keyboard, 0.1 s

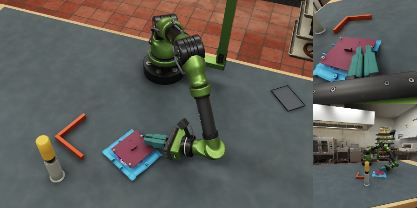R -22 951 667, -91 25 34, 35 0 94, 6. Camera 993, 0 76 65, 100 0 0

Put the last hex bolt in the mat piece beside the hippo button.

> z11
